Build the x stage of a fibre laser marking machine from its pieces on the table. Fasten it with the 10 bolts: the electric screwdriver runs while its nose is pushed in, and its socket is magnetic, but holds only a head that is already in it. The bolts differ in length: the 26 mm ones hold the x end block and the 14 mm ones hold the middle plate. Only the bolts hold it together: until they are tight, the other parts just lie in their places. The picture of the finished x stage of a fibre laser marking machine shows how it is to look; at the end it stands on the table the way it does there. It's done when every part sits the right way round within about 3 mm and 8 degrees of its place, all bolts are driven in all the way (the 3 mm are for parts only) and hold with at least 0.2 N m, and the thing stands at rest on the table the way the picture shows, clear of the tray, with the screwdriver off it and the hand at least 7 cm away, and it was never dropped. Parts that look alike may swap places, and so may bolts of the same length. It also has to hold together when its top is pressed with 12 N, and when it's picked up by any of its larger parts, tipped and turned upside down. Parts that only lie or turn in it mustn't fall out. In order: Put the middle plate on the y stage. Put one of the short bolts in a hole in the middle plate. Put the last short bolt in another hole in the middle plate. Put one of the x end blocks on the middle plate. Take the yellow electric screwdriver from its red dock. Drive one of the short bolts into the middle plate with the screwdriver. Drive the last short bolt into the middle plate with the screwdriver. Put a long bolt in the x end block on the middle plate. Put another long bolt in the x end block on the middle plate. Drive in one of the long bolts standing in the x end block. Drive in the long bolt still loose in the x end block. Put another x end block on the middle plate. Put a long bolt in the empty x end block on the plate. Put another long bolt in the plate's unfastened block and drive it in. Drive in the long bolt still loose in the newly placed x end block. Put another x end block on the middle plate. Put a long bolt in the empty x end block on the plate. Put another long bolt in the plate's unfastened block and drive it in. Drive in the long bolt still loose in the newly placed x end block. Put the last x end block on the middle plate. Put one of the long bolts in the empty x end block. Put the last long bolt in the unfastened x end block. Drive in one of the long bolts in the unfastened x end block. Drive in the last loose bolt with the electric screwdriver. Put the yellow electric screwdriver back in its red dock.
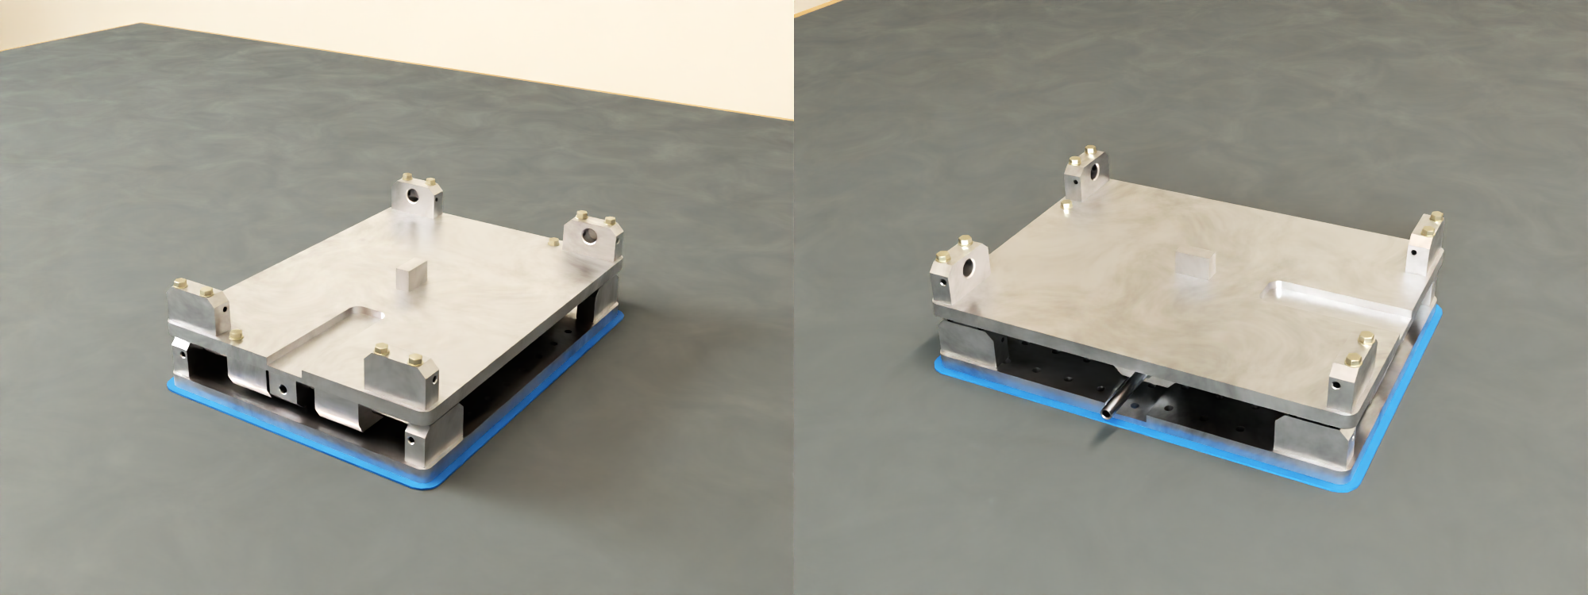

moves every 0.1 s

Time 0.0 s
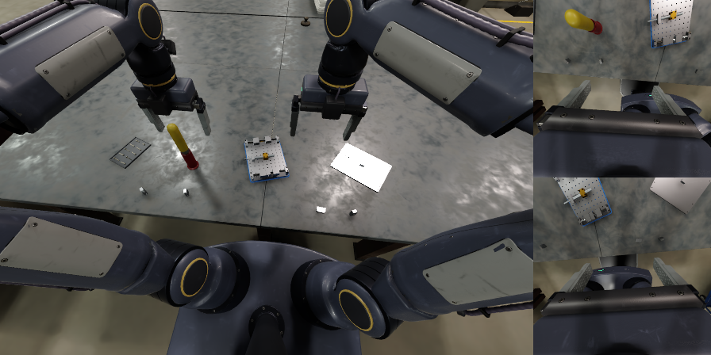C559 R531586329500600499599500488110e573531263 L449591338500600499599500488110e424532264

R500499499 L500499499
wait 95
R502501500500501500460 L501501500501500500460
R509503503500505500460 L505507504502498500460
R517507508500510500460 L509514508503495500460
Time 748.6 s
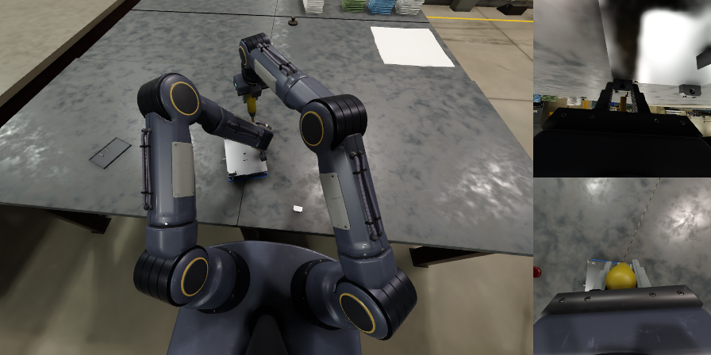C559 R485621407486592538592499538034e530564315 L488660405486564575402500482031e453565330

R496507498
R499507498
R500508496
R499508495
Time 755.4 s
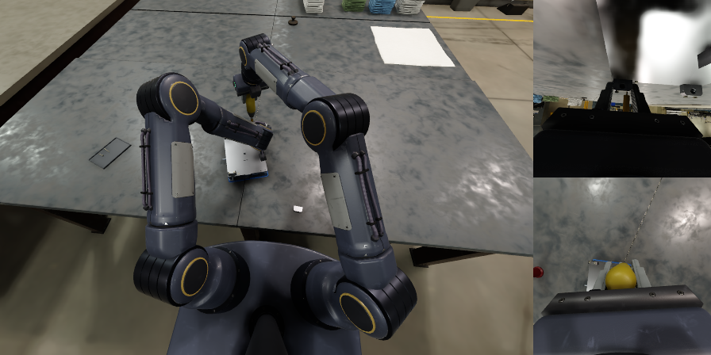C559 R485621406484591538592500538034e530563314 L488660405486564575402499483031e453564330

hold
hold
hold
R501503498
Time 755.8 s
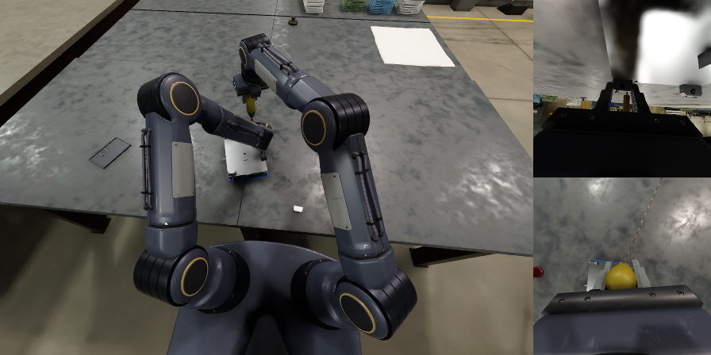C559 R485621406484591538592500538034e530563313 L488660405486564575402499482031e453564330

R501505498
R501505498
R501505497
R501505498
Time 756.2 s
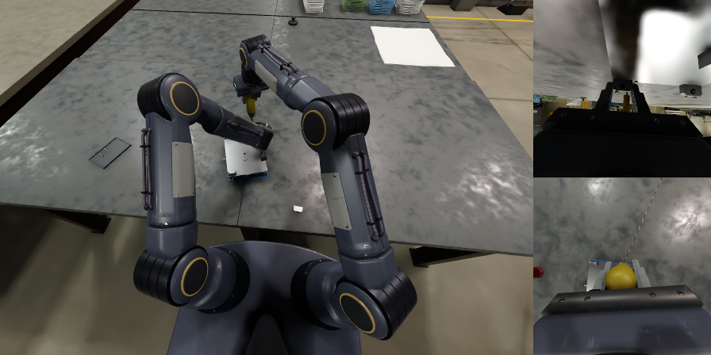C559 R485622406484591538592500538034e530563314 L488660405486564575402499482031e453565330

R501506498
R501506498
R501506498
R501506498
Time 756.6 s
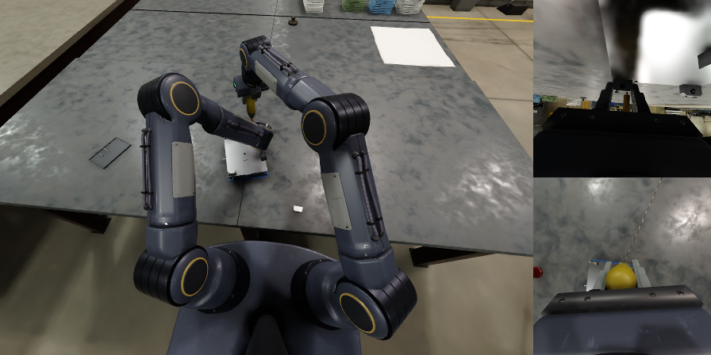C559 R485622406484591538592500538034e530563314 L488660405486564575402499482031e453565330

hold
R501507498
hold
hold
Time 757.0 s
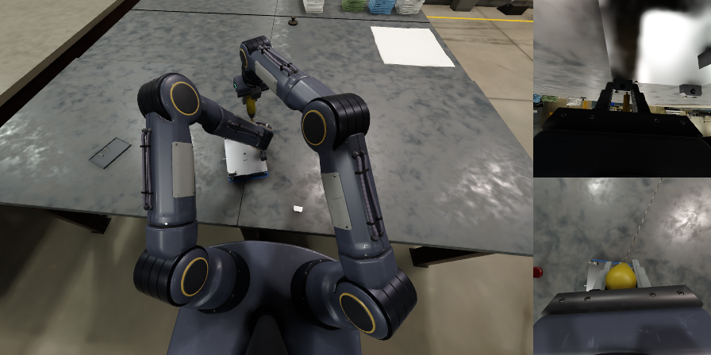C559 R485622406484591538592500538034e530563314 L488660405486564575402499482031e453565330

hold
hold
hold
hold
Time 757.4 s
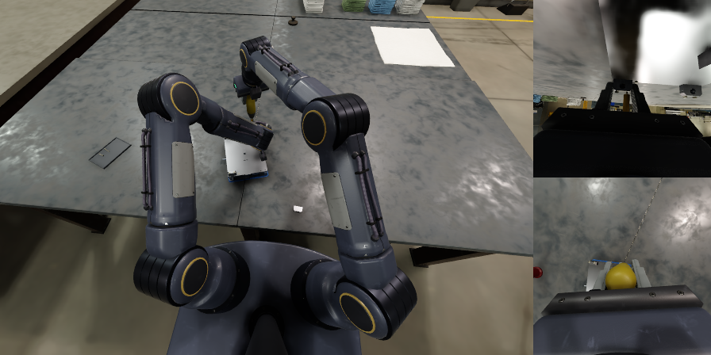C559 R485622406484591538592500538034e530563314 L488660405486564575402499482031e453565330

hold
R501507498
hold
hold
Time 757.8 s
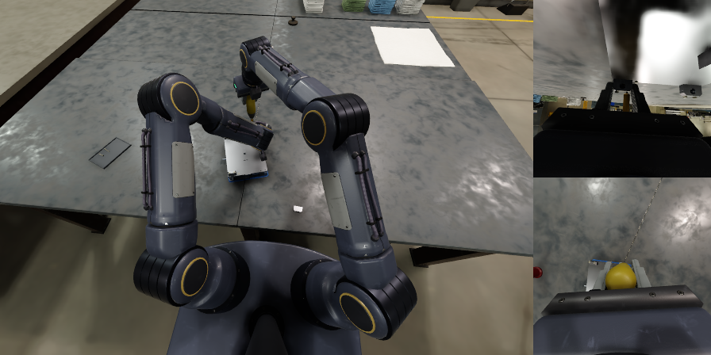C559 R485622406484591538592500538034e530563314 L488660405486564575402499482031e453565330

R501507498
hold
R501508498
hold
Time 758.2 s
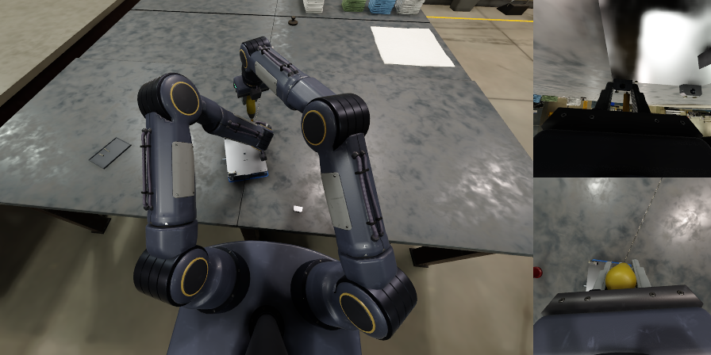C559 R485622406484591538592500538034e530563314 L488660405486564575402499482031e453565330

R501507498
hold
hold
R501507498
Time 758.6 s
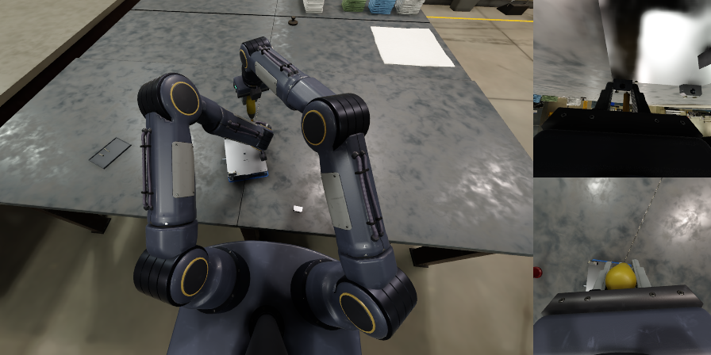C559 R485623406484591538592500538034e530563314 L488660405486564575402499482031e453565330

hold
hold
R501508498
hold
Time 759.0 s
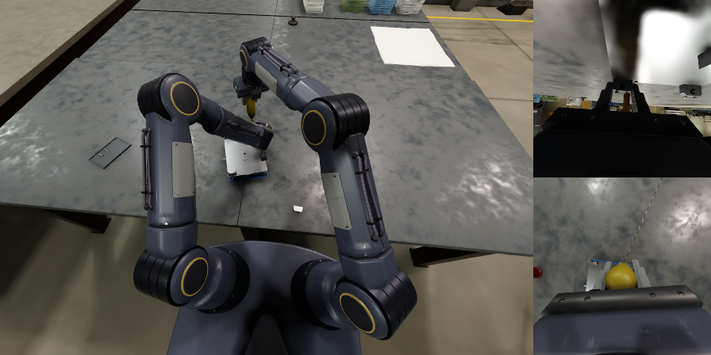C559 R485623406484591538592500538034e530563314 L488660405486564575402499482031e453565330

R501507498
hold
R501507498
hold
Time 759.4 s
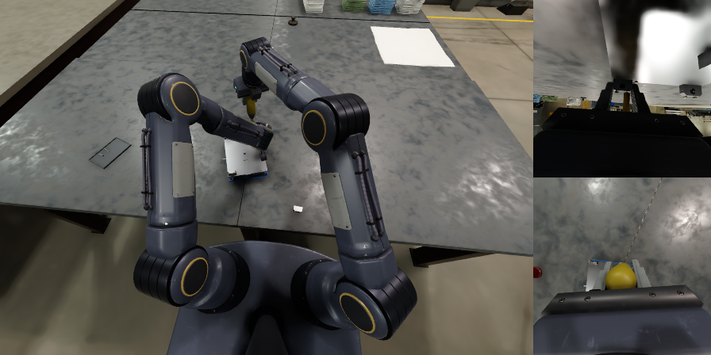C559 R485623406484591538592500538034e530563314 L488660405486564575402499482031e453565330

hold
R501508498
hold
R501507498
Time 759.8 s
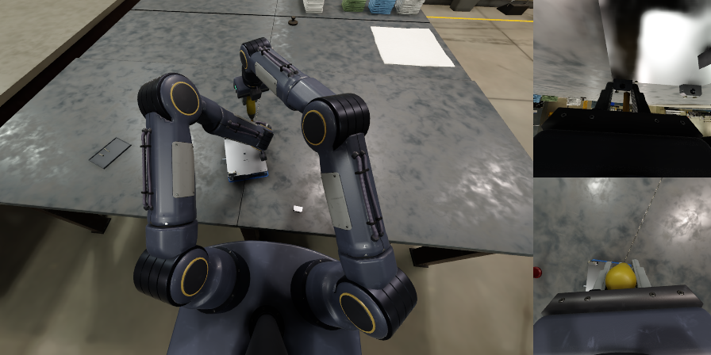C559 R485623406484591538592500538034e530563314 L488660405486564575402499482031e453565330

hold
hold
hold
hold
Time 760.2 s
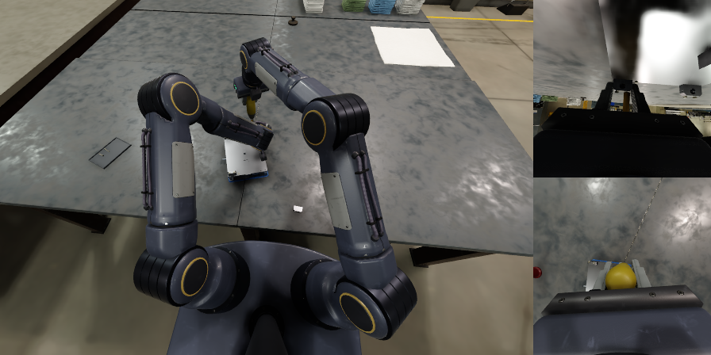C559 R485623406484591538592500538034e530563314 L488660405486564575402499482031e453565330

hold
hold
R501507498
hold
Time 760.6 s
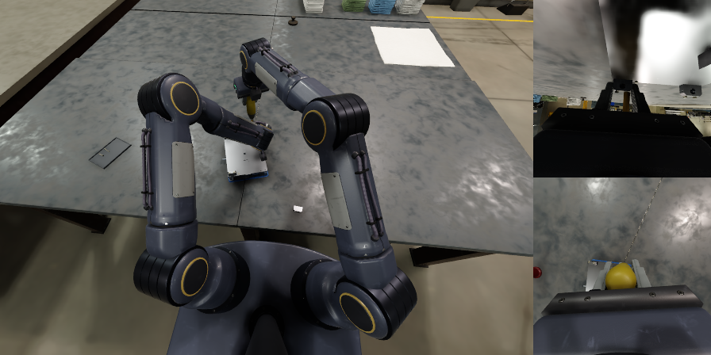C559 R485623406484591538592500538034e530563314 L488660405486564575402499482031e453565330

hold
R501507498
hold
hold
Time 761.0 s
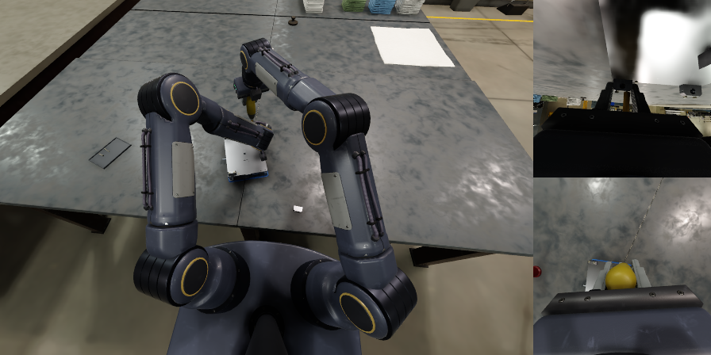C559 R485623406484591538592500539034e531563314 L488660405486564575402500482031e453565330

hold
hold
R501506498 L500499498500500500514
R501504498 L500499498500500500510
R501501498
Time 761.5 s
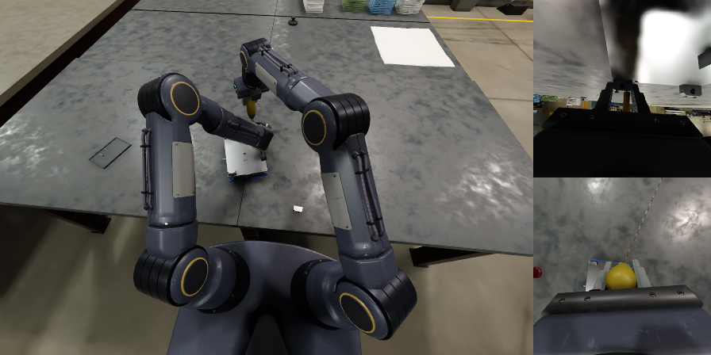C559 R485623406484591538592500538034e530563314 L488660405486564575402500482038e453565330

R501497498
R500495498 L501499499
R501493498
R501490497
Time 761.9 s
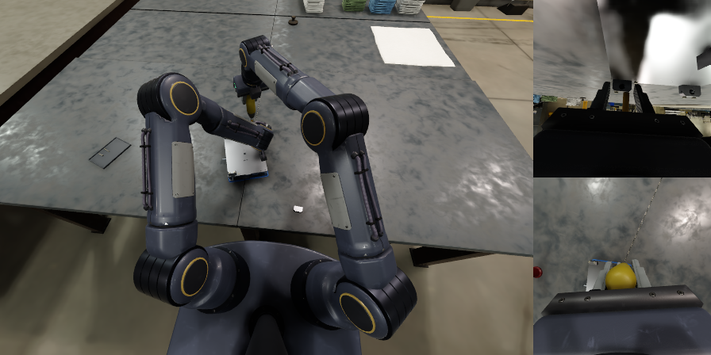C559 R485622406484591538592500538034e530563313 L488660405486564575402500482041e453564329

R501488497
hold
R500497499
hold
hold
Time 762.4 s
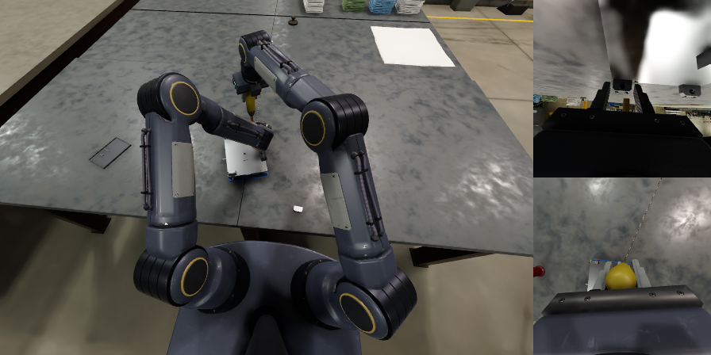C559 R485619406484591537592500538034e530563314 L488660405486564575402500482041e453564330

hold
hold
hold
hold
hold
hold
hold
hold
hold
hold
hold
hold
hold
hold
hold
hold
hold
hold
hold
hold
hold
hold
hold
hold
hold
hold
hold
hold
hold
hold
hold
hold
hold
hold
hold
R501498498
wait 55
R503497499
R510493500
R515492501
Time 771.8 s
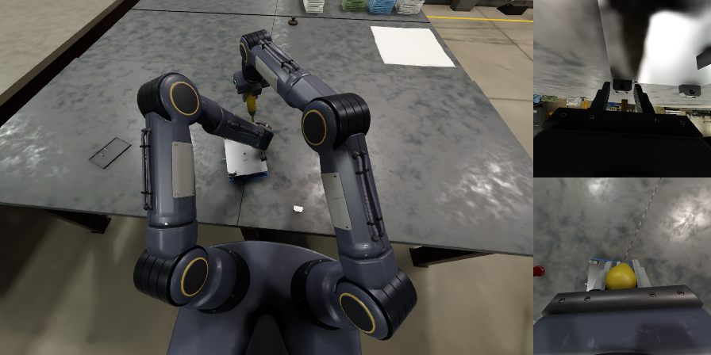C559 R486619406484591537592500538034e531562313 L488660405486564575402500482041e454564330

R513497500
R506504499
R502505499
R501502499
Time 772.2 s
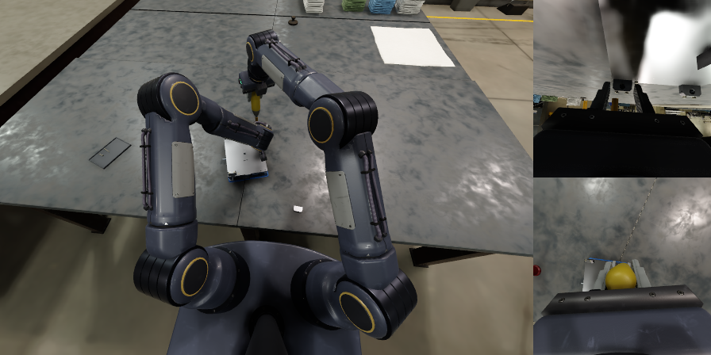C559 R490620407484591537592500538034e533562313 L488660405486564575402500482041e453564330

R501500499500499500500
hold
R500498498
hold
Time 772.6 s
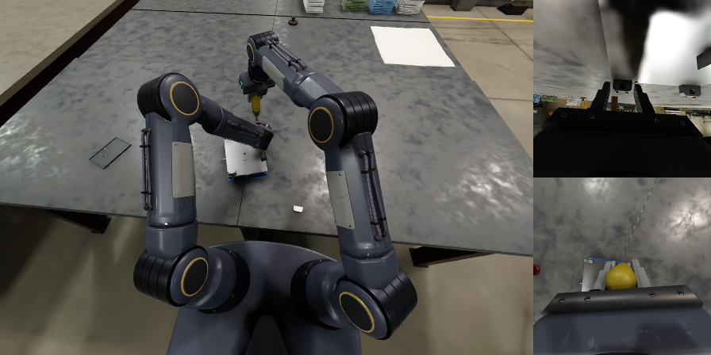C559 R490620407484591537592500539034e533562314 L488660405486564575402500482041e453564330

hold
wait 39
R502498499
R506493502501503500500
R512487506501506500500
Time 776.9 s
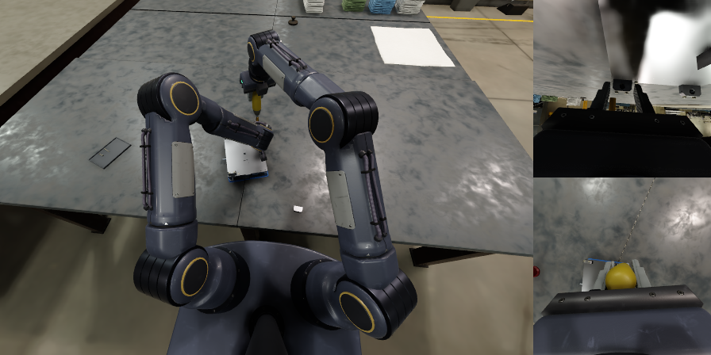C559 R491619408485591538593500537034e533562314 L488660405486564575402500482041e453564330

R520479511500509500500
R528474514500510500500
R535471514500511500500
R539470513500512500500
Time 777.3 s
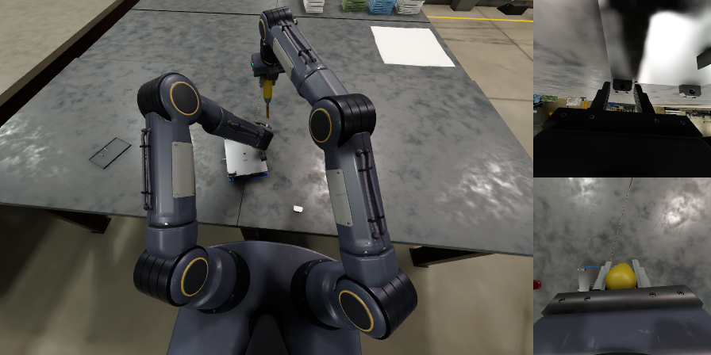C559 R503608414491591539598500522034e534565316 L488660405486564575402500482041e453564330

R541473508500512500500
R544475504501511500500
R546477497501511500500
R546480491500512500500
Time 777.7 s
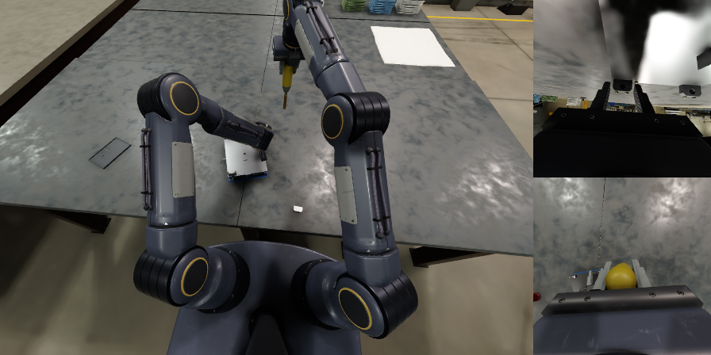C559 R522599415498591541600500505034e540564317 L488660405486564575402500482041e453564330

R546484486500512500500
R544488482500511500500
R543492475500511500500
R540496469500512500500
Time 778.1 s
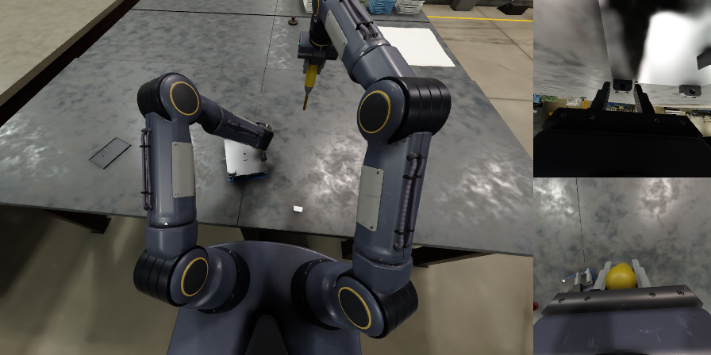C559 R540595406504591541599501488034e550551307 L488660405486564575402499482041e453564330

R534500464500511500500
R529504461499511500500
R525508456499512499500
R519512454500512500500
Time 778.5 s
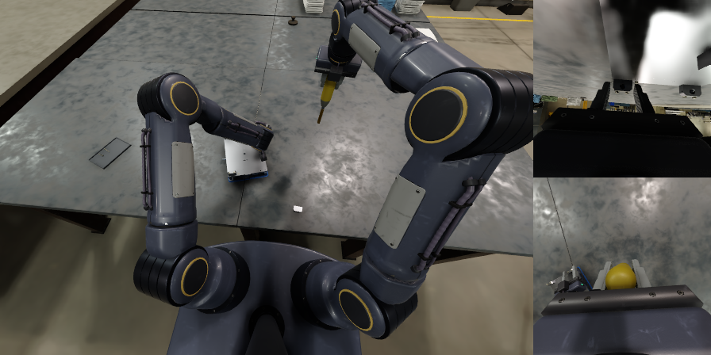C559 R552598390512591539596500472034e557539291 L488660405486564575402499482041e453564330

R513516453500511500500
R509519453499511500500
R503519456499512500500
R498517461499512500500
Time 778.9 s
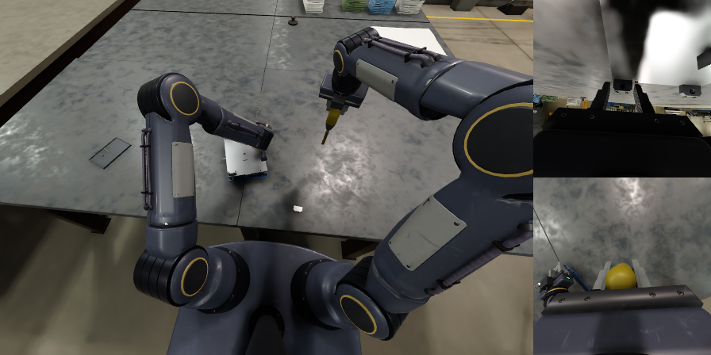C559 R555606371518591537590500456034e560532277 L488660405486564575402499482041e453565330

R496513471499509500500
R497509480500506500500
R499505489500504500500
hold
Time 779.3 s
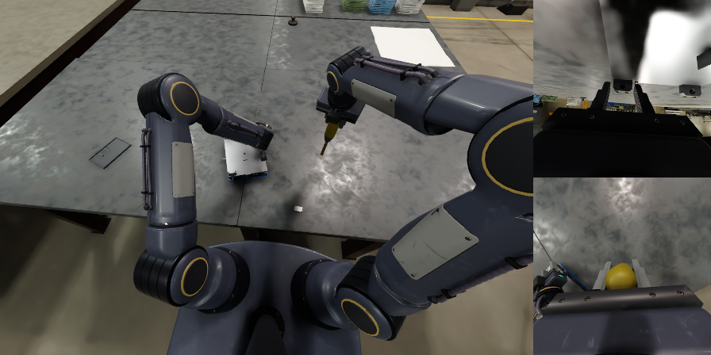C559 R554611364521591535585500448034e560531272 L488660405486564575402499482041e453565330

hold
hold
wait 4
L500496499
L500489499499499500500
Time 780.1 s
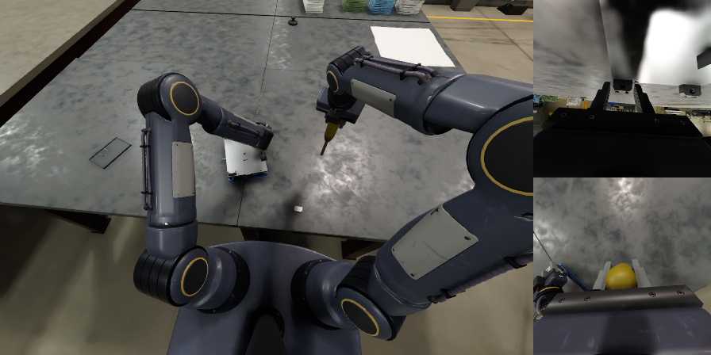C559 R554611364521591535585500448034e560531272 L488660405486564575402499482041e453564330

R500498498 L499484497498495500500
L495484492497489499500
L492490486496485498504
L490493483495482498500
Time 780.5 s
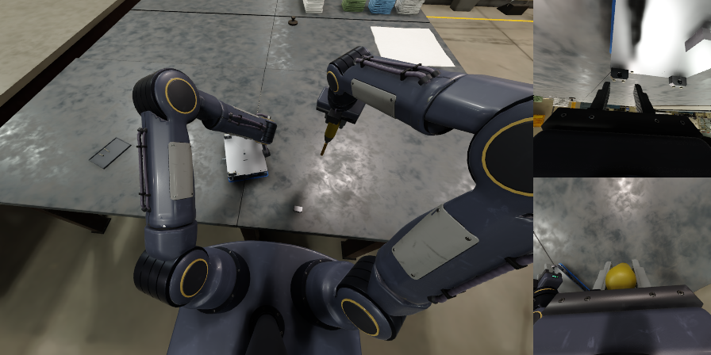C559 R554611364521591535585500448034e560531272 L486654402477568570405500469041e454560327

R499498499 L490496482494482498500
L490497481494482498500
L488498481495482497500
L488498482496482497500
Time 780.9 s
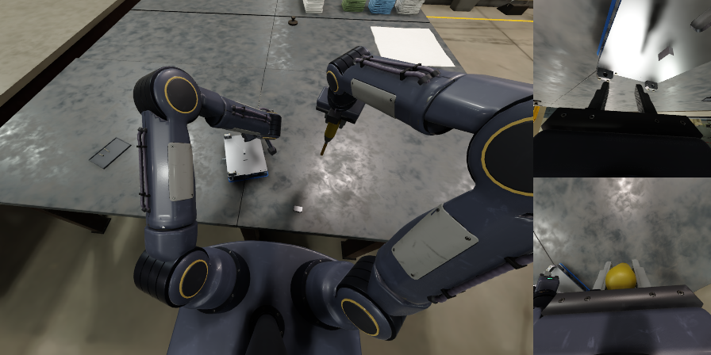C559 R554610364521591535585500448034e560531272 L481653395463574556416499445045e455559326

L489497482496481497500e497502501
L490497481495482496500
L488499480495482496500
L488498481496482496500
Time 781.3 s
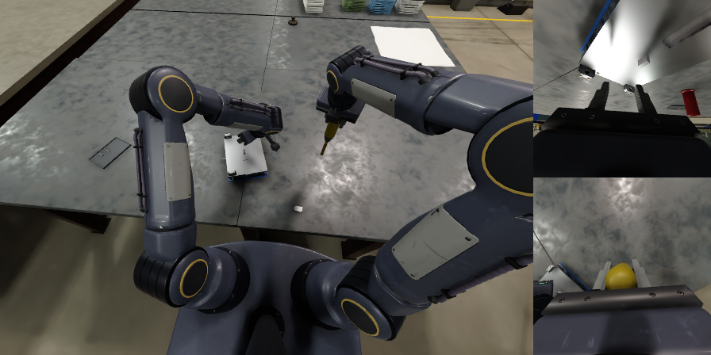C559 R554610364521591535585500448034e560531272 L477652387454579540434499425045e453559326

L489498482497481496500
L489498482497482495500
L489499481497482495500
L489499481498482495500
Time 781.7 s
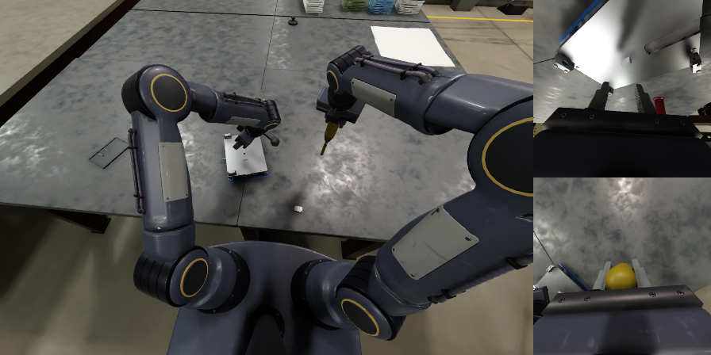C559 R554610364521591535585500448034e560531272 L472652379451584523456499410045e451558325

L489499482498482495500
L488499482498482495500
L489499481498482494500
L489499481499482494500
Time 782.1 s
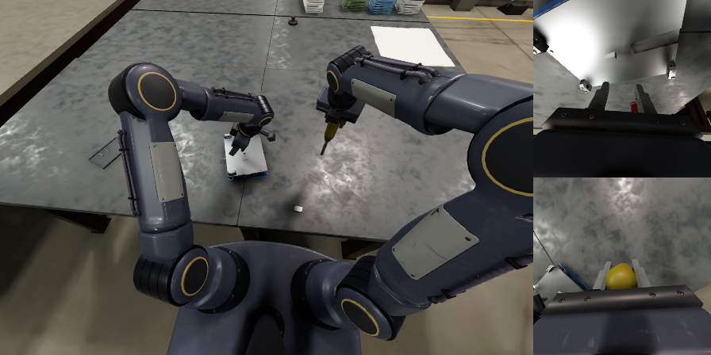C559 R554610364521591535585500448034e560531272 L467652372454588508481499402045e447556323

R497499500500499500500 L489498481500482494500
R490499505500495500500 L489498481500482494500
R480500511500491500500 L490498480500482494500
R471500517500488500500 L490500481500483495500
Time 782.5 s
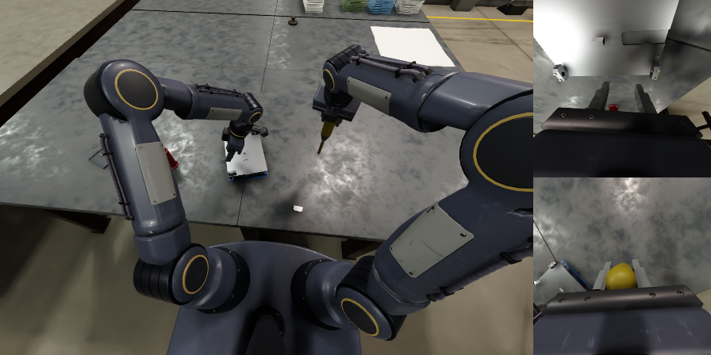C559 R550611367519592536589500454034e559531274 L463651364461592497507500400045e441553320

R464501523500486500500 L489500481500482495500
R459501526501485500500 L488500481501482494500
R457501527501485500500 L488499481502482494500
R456500527501485500500 L488499481502482495500
